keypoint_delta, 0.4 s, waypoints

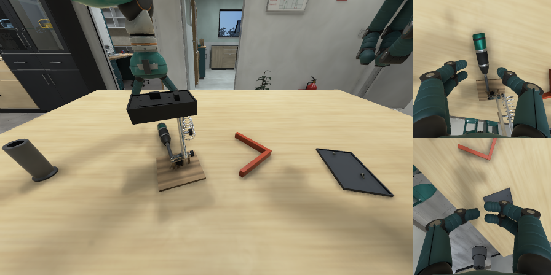R 254 31 230, 1 100 -1, 50 0 86, 6, tips 0 -12 129, 12 11 131, -12 11 131. L -149 168 400, 0 100 0, 98 0 19, 54, tips 0 36 146, 12 -35 147, -12 -35 147. Base. Head 0 35. Camera 285, 0 58 82, 100 0 0

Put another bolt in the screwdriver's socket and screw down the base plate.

R500501500497499496501499504t500501500i500499500m500500500 L498548504500501516501501483t500500500i500500500m500500500 B500500500
